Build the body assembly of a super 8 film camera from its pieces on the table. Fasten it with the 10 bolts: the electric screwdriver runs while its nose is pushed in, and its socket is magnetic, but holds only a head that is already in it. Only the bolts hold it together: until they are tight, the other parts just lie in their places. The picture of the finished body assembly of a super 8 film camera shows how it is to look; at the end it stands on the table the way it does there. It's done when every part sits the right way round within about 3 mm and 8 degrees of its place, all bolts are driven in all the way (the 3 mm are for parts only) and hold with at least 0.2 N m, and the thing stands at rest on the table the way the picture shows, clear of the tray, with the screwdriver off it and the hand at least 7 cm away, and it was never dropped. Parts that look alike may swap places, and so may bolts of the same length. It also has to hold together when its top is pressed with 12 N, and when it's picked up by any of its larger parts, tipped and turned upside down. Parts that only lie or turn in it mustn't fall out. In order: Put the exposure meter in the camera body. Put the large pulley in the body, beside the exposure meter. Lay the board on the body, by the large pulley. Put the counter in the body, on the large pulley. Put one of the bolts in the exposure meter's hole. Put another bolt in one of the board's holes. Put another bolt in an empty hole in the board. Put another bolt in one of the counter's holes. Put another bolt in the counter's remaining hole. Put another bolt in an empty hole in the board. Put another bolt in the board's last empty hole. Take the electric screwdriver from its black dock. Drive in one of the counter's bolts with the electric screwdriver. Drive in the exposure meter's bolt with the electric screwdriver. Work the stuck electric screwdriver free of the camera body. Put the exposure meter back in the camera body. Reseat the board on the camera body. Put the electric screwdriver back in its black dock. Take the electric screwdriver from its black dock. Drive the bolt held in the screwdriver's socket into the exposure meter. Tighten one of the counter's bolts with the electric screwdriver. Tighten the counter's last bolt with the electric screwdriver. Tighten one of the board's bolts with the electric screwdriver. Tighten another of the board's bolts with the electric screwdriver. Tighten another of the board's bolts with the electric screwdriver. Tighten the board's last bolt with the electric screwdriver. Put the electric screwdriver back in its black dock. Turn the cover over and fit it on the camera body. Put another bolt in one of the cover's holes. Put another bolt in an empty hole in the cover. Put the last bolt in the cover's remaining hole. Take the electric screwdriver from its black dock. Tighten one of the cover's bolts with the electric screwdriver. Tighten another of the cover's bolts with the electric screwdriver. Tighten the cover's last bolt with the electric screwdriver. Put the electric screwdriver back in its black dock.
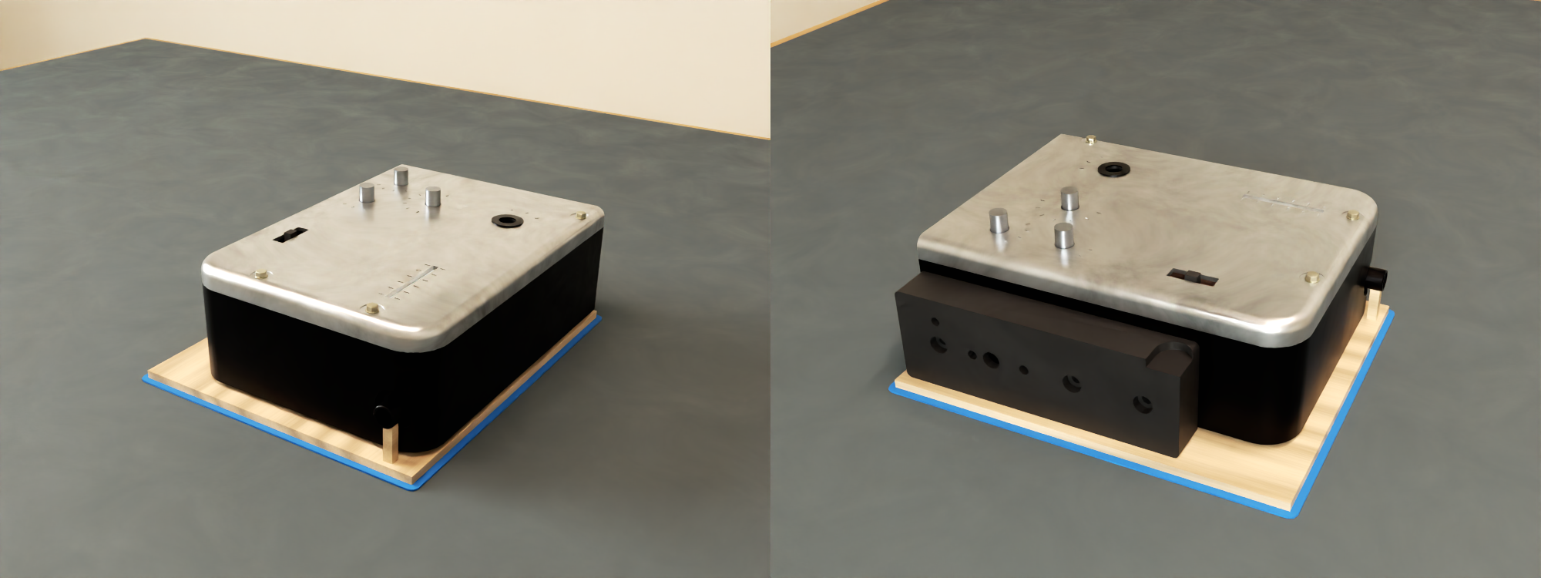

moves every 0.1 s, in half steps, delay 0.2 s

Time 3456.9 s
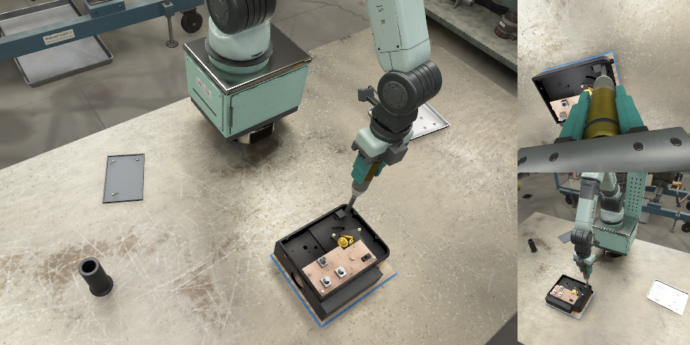C553 R566655366500600500588500548034e531537409

hold
hold
hold
hold
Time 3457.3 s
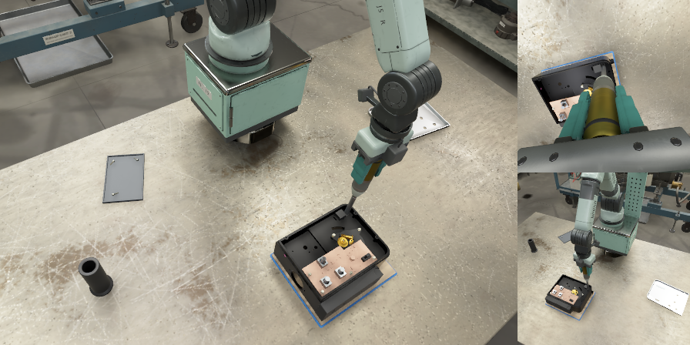C553 R566655366500600500588500548034e531537409

hold
R500506500
hold
hold
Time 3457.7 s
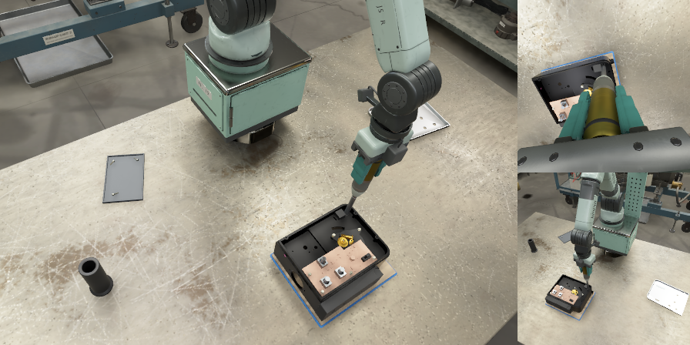C553 R566655366500600500588500548034e531537409

hold
hold
hold
R500506500
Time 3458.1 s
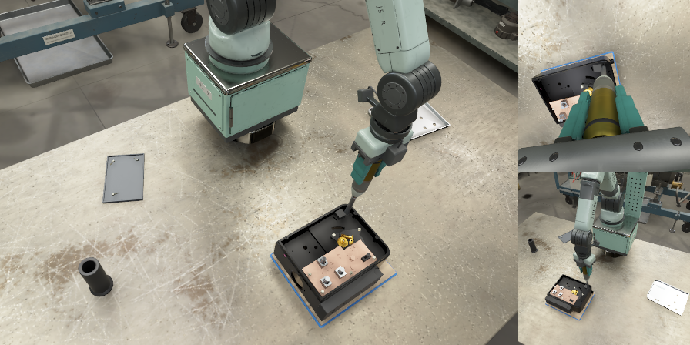C553 R566655366500600500588500548034e531537409

hold
hold
hold
hold
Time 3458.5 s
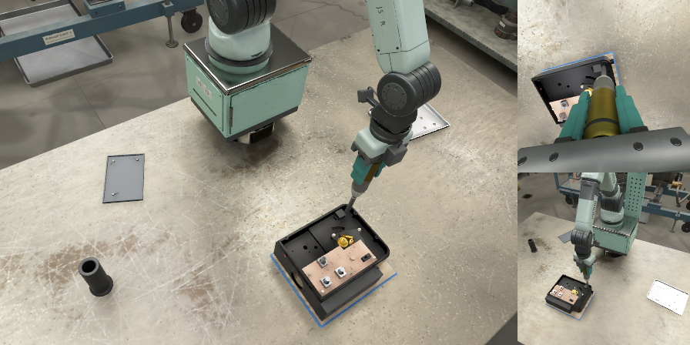C553 R566655366500600500588500548034e531537409

hold
hold
R500506500
hold
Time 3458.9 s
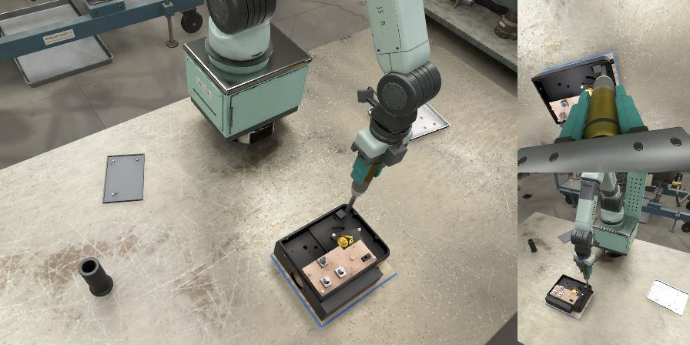C553 R566655366500600500588500548034e531537409

hold
hold
hold
hold
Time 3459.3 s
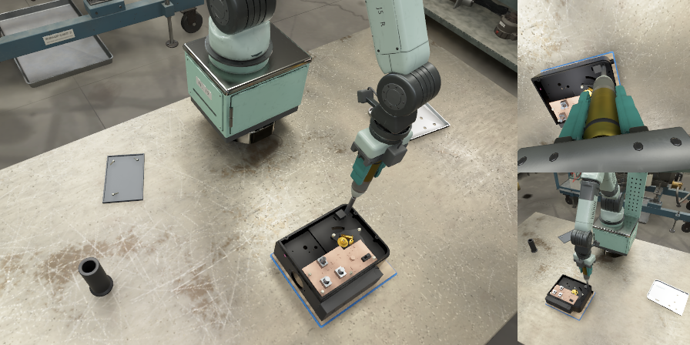C553 R566656366500600500588500548034e531537409

hold
R500506500
hold
R500506500500500500500
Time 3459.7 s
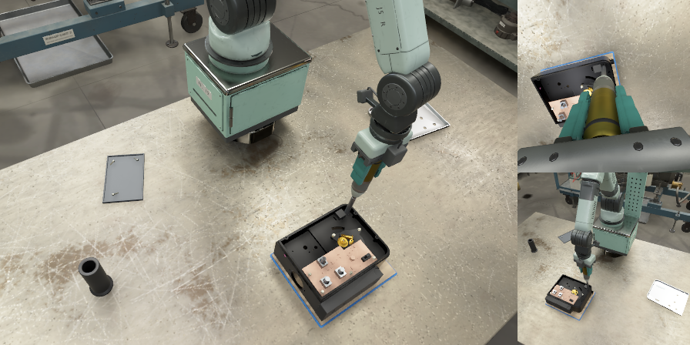C553 R566656366500600500587500549034e531537409

hold
hold
hold
hold
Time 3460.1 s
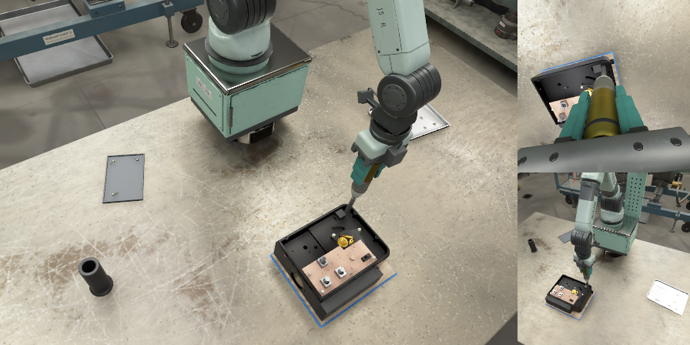C553 R566656366500600500587500548034e531537409

hold
hold
hold
hold
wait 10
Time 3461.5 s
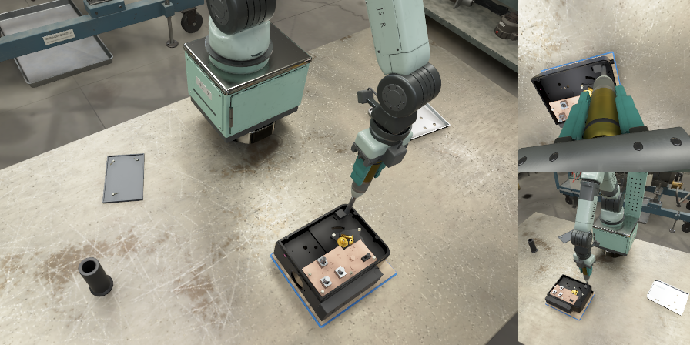C553 R566656366500600500587500548034e531537409

hold
hold
hold
hold
hold
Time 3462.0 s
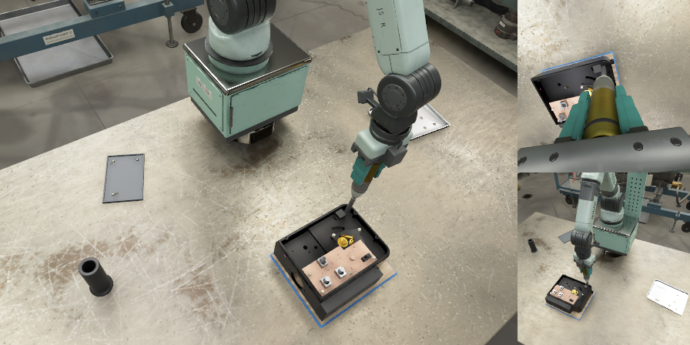C553 R566656366500600500587500548034e531537409

hold
hold
hold
hold
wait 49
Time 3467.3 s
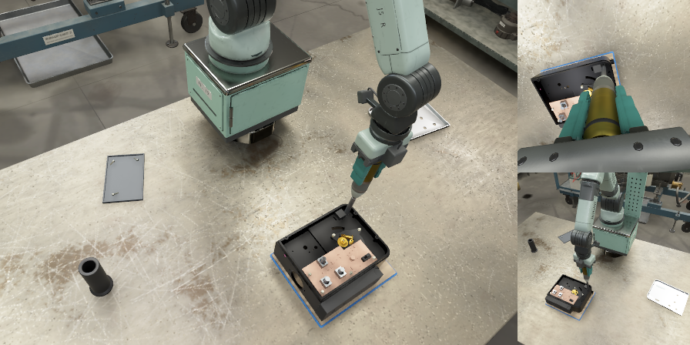C553 R566656366500600500588500548034e531537409

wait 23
R498504501
R498498501
R501496502
R501496502
R500494500
hold
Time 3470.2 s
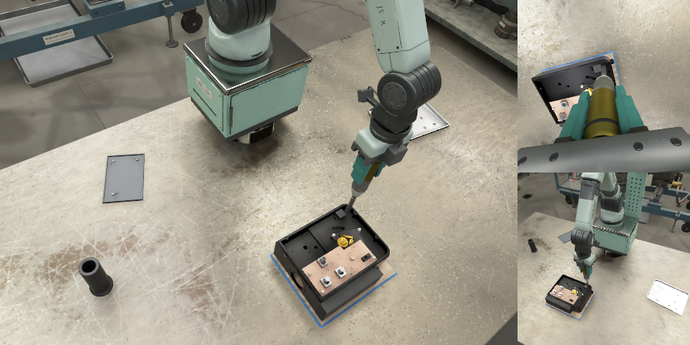C553 R566655366500600500588500548034e531537409

R500490500
R500490500
R500492500
R500494500
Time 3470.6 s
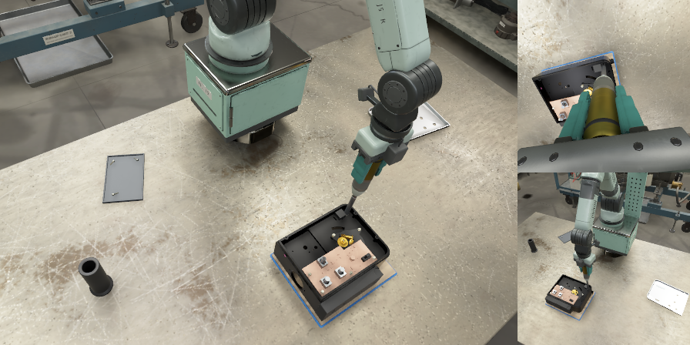C553 R566654366500600500587500548034e530536410

R500494500
hold
hold
hold
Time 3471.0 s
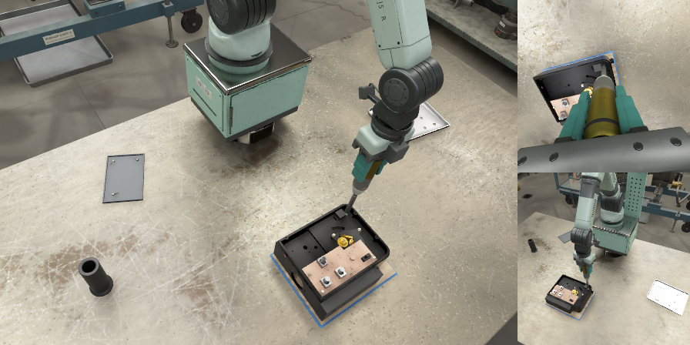C553 R566653366500600500587500548034e530536410

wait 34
R500494500
R500486500
R500476500
R499466498500502500500
R495466489500512500500
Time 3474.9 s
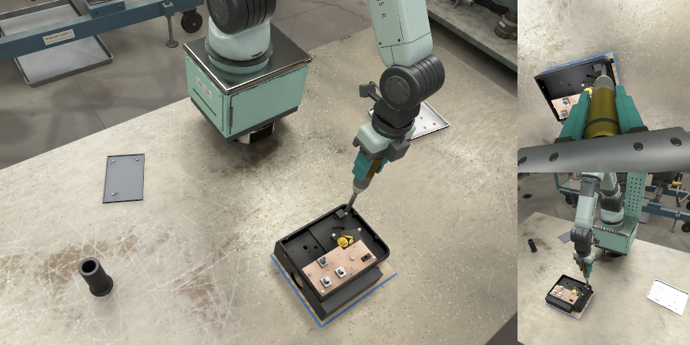C553 R566652366500600500588500548034e530536410

R490476476500526500500
R481486462500546500500
R470490448500562500500
R466496441500570500500
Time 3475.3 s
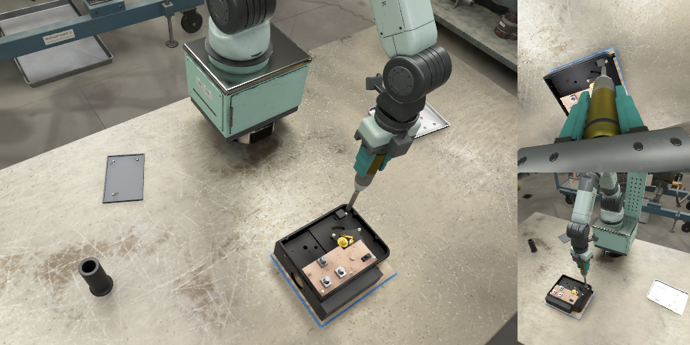C553 R564646363500600500593500536034e528534412

R466502441498570501500
R473504453498558501500
R480504468500540500500
R488504481500520500500
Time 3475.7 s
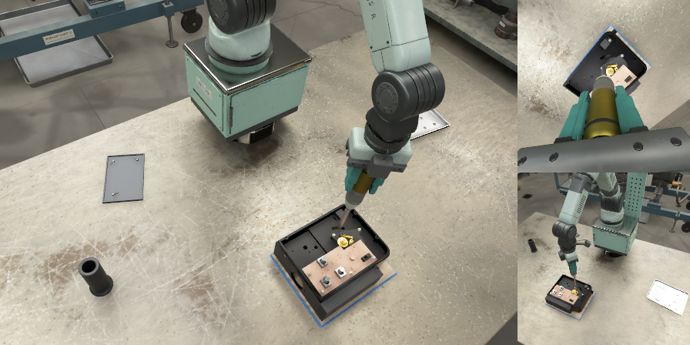C553 R557646351500600500599500486034e529536408

R496504493500508500500
R500502500
R500502500
hold
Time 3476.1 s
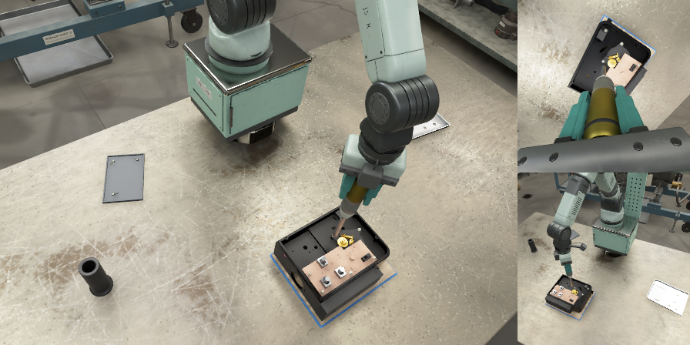C553 R555647347500600500596500472034e530538406

hold
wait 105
R500492500
R500486500
R500470500
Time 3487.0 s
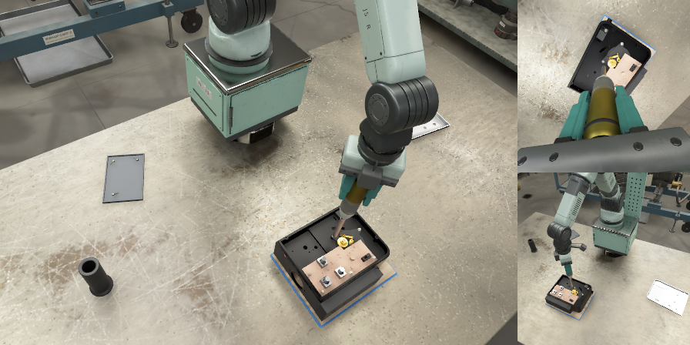C553 R555648347500600500596500473034e530538406

R501454502
R504448510
R505454516
R504474514
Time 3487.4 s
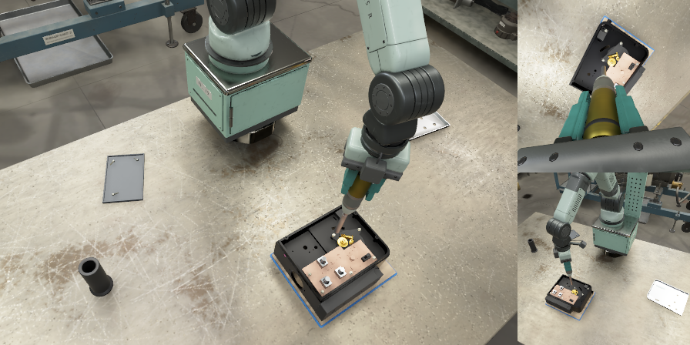C553 R555642347500600500596500473034e528536408

R503496508
R502516503
R500532500
R500542500
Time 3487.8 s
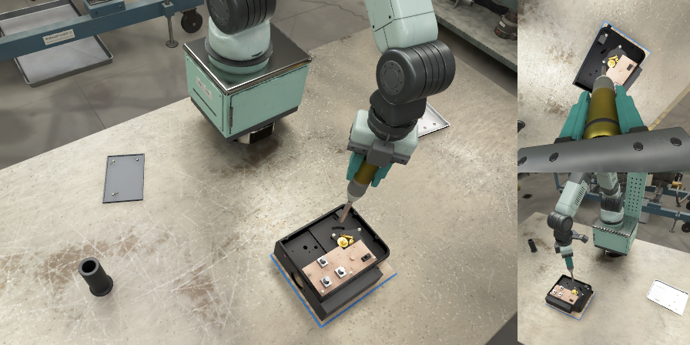C553 R556636350500600500596500473034e527534412

R500546500
R500542500
R500536500
R500522500499500498500
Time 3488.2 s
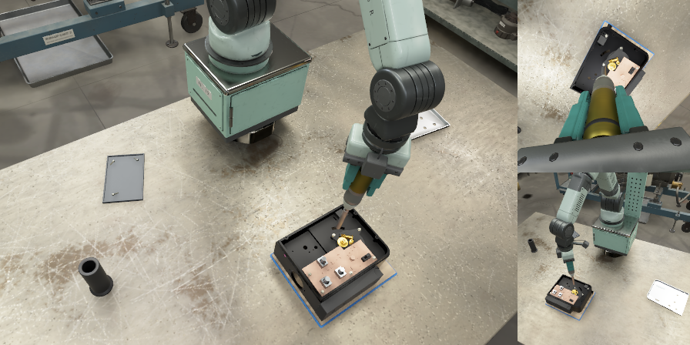C553 R556645350500600500596500473034e529536409

R500510500
R500502500
hold
hold
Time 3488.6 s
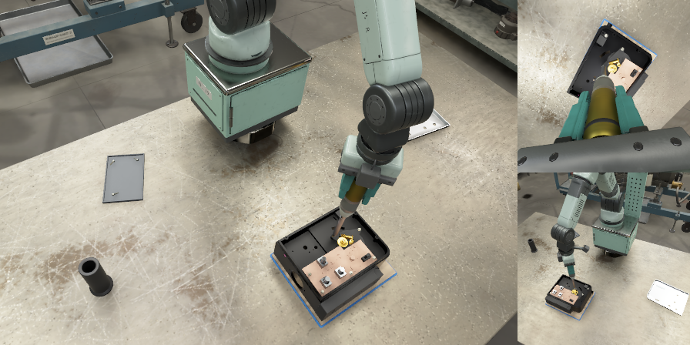C553 R556651350500600500596500473034e530538406

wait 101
R501500502498500501500
R499502503
hold
hold
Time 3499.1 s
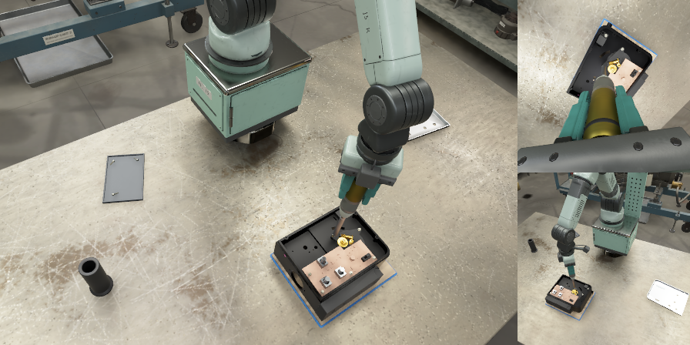C553 R556651350500600499596500473034e531538406

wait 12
R500500500
R500502500
R500504500
R500502500
R500504500
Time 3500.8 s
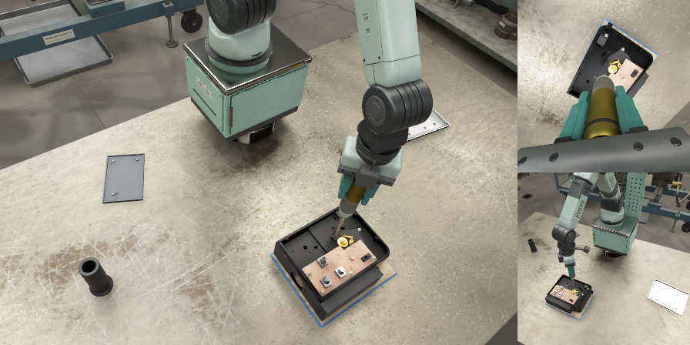C553 R556652350500600499596500473034e531538406

R500506500
R499506498500500500500
R500508500
hold
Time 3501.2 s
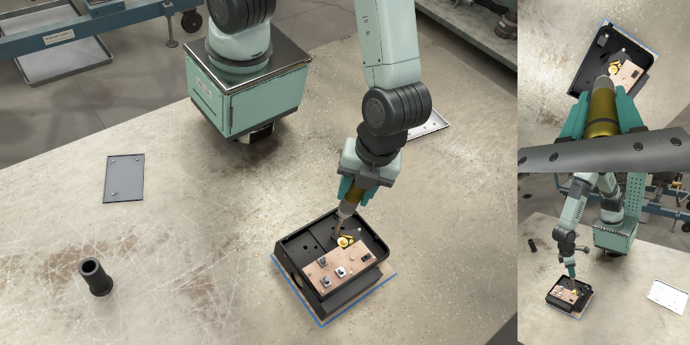C553 R556653350500600500596500473034e531539405

hold
hold
R500506500
hold
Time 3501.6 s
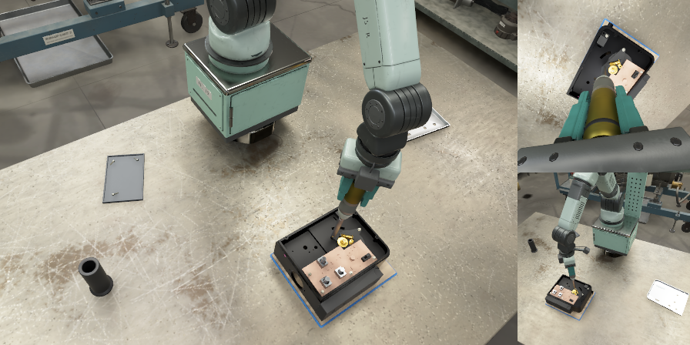C553 R556653350500600500596500473034e531539405

R498506501
hold
hold
R500506500
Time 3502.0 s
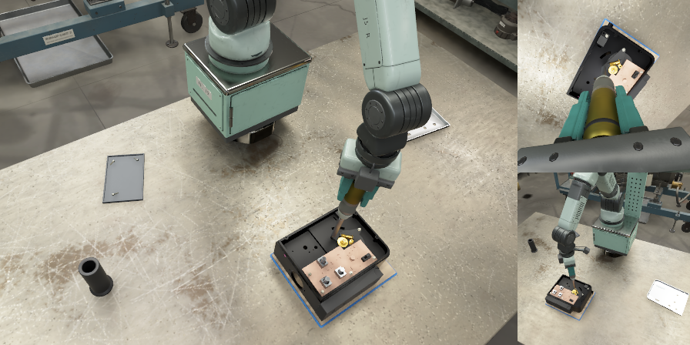C553 R556653350500600500596500473034e531539405

hold
hold
hold
hold
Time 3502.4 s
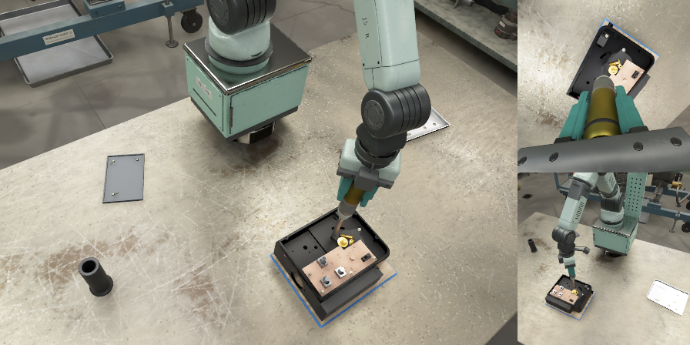C553 R556653350500600500596500473034e531539405

R500506500
hold
hold
hold
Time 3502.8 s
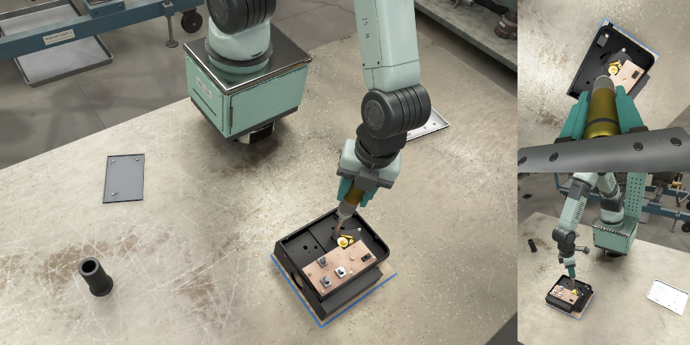C553 R556653350500600500596500473034e531539405

R498506501
hold
R500506500
hold
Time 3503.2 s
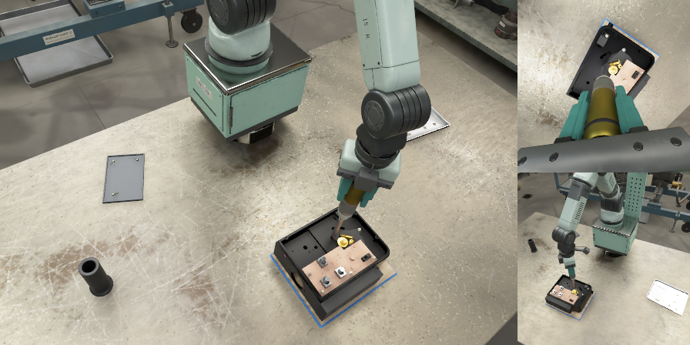C553 R556654350500600500596500473034e531539405

R500506500
hold
hold
hold
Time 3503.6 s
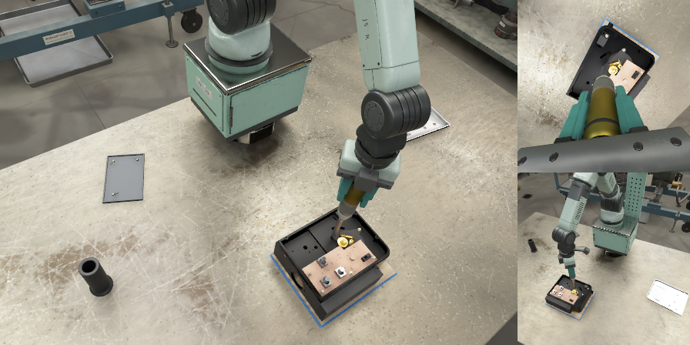C553 R556654350500600500596500473034e532539405

hold
R500506500
hold
hold
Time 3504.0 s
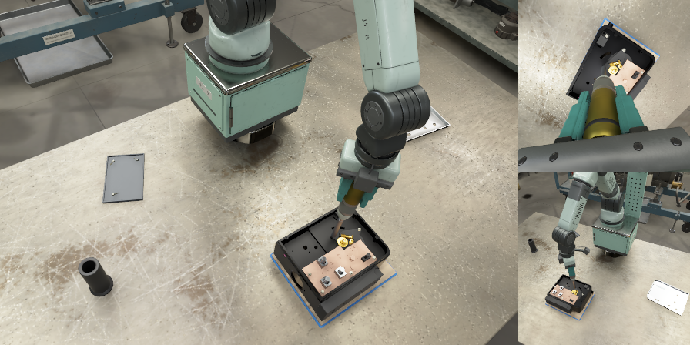C553 R556654350500600500596500473034e532539405

hold
R498506501
hold
hold
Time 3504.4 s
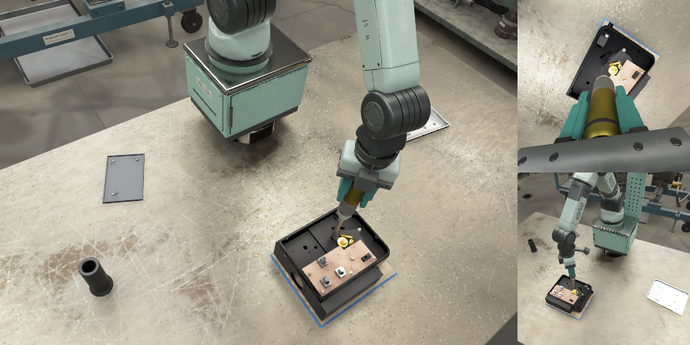C553 R556654350500600500596500473034e532540405

R500506500
hold
hold
hold
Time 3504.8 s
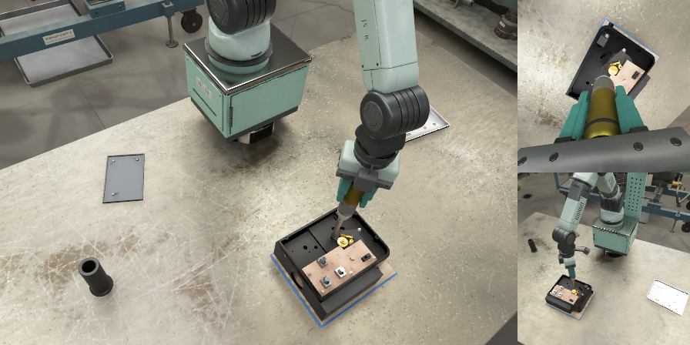C553 R556654350500600500596500474034e531540405

hold
hold
R500506500
hold
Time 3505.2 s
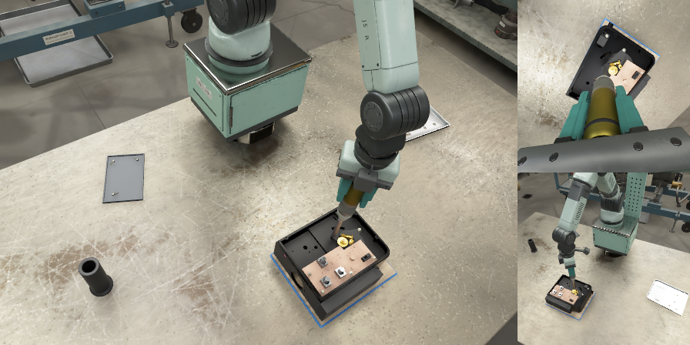C553 R556654350500600500596500473034e532540405

hold
hold
R500508500
hold
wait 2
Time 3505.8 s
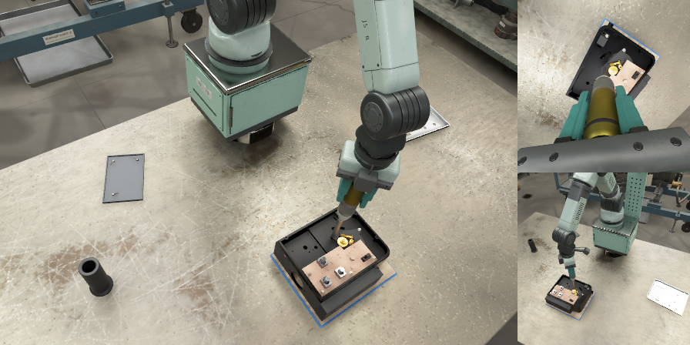C553 R556654350500600500596500473034e532540405

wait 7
Re511504503
hold
hold
hold
hold
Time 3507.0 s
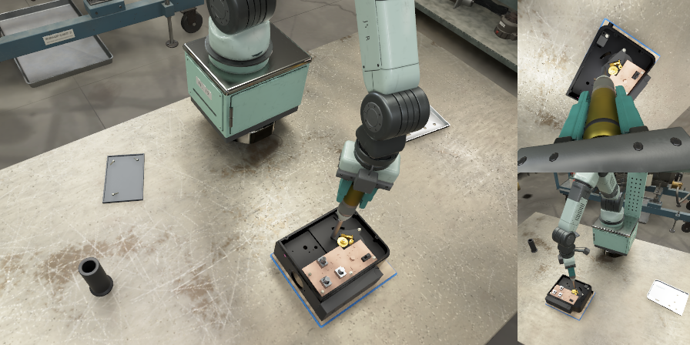C553 R556654350500600500596500473034e533540405

hold
hold
hold
hold
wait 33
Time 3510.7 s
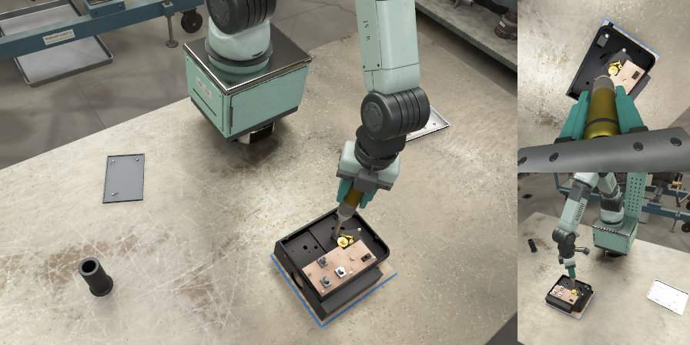C553 R556654350500600500596500473034e533540405

hold
hold
hold
hold
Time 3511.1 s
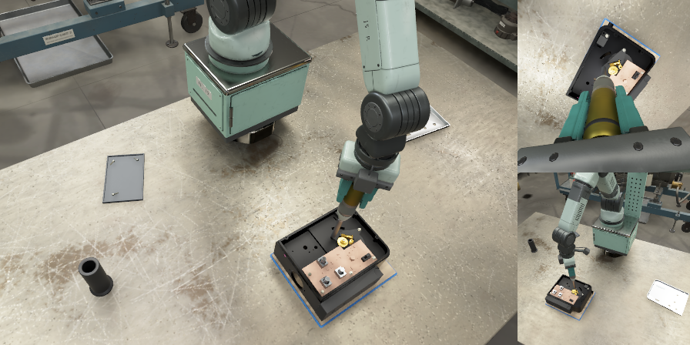C553 R556654350500600500596500473034e533540405

hold
hold
hold
hold
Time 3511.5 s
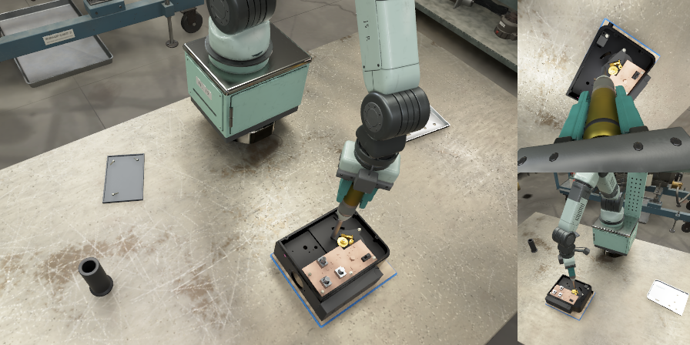C553 R556654350500600500596500473034e533540405

hold
hold
hold
hold
hold
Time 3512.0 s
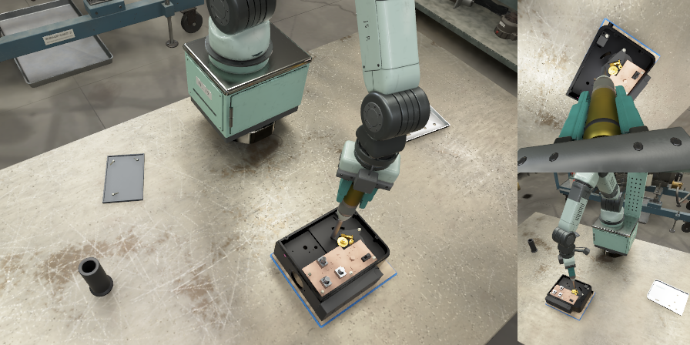C553 R556654350500600500596500473034e533540405

hold
hold
hold
hold
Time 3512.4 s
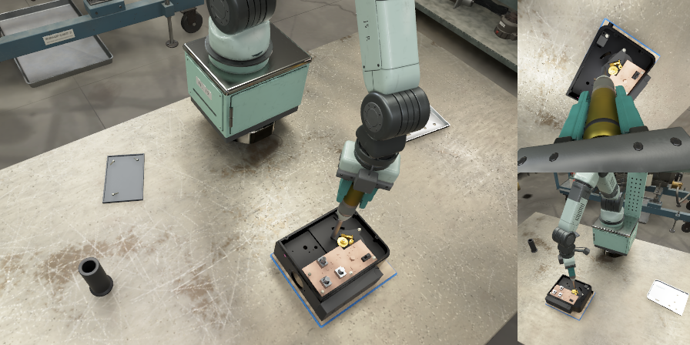C553 R556654350500600500596500473034e533540405

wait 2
R498500501
R498496501
R500496500
R500496500
R500494500
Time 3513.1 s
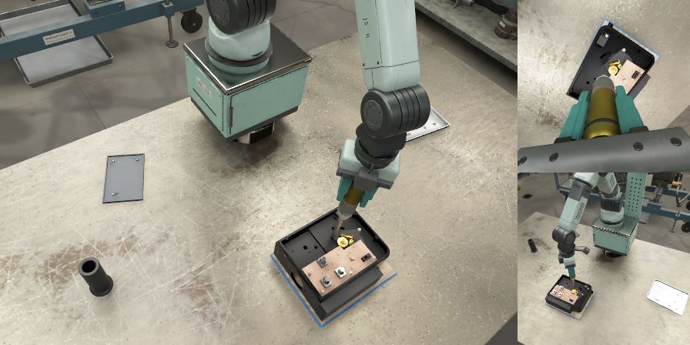C553 R556654350500600500596500473034e533539406

R500492500
R500490500
hold
R500492500
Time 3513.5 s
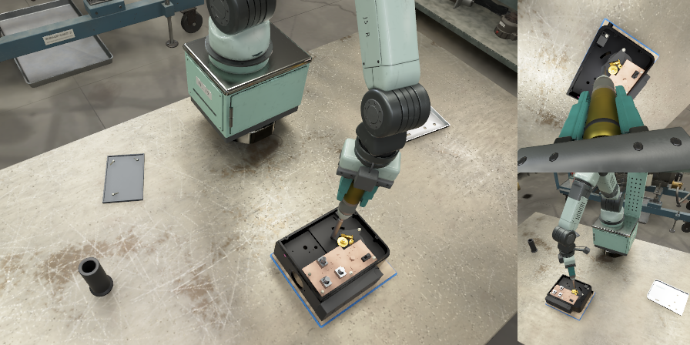C553 R556653350500600499596500473034e532539406

R500492500
hold
hold
hold
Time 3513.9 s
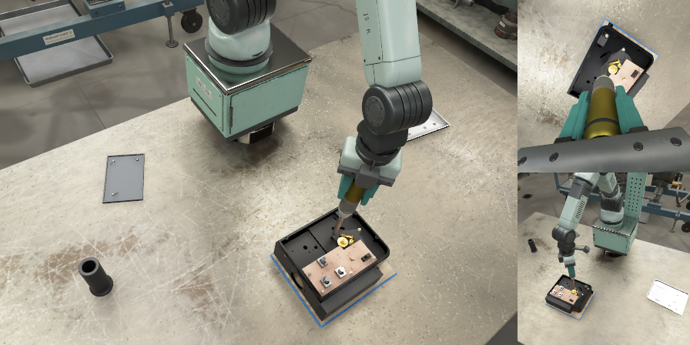C553 R556652350500600499596500473034e532539407

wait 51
R500494500
R500492500
R503488501
R508486502
R526490508
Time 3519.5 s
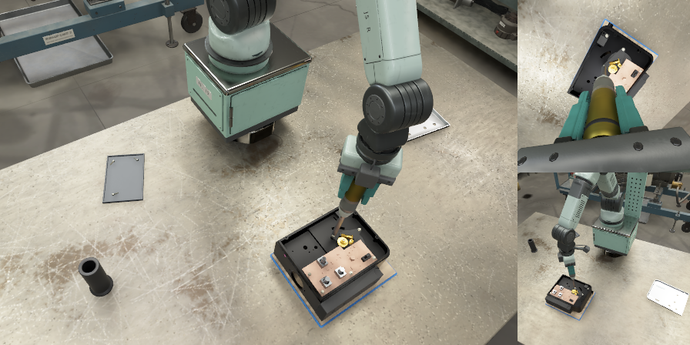C553 R556651351500600499596500473034e532538407

R542496511
R556498515
R562496516
R548498513
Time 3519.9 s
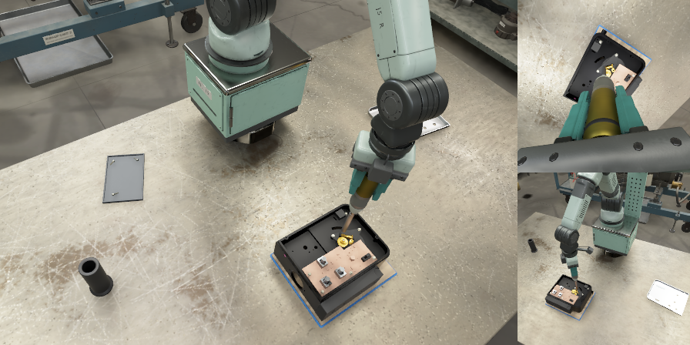C553 R563650352500600499596500473034e534538408

R529502508
R512506504
R506506501
R500506500
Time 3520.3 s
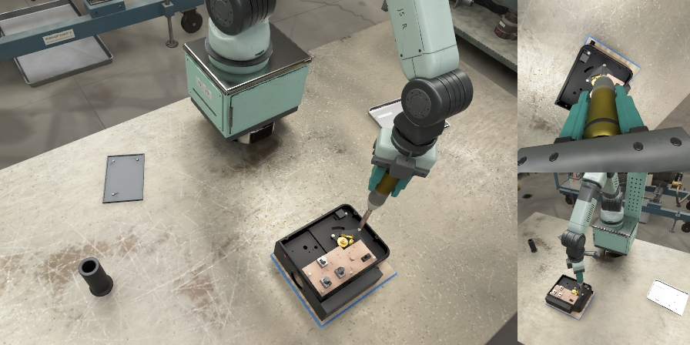C553 R571650355500600499596500473034e539540409

hold
R500500500
hold
hold
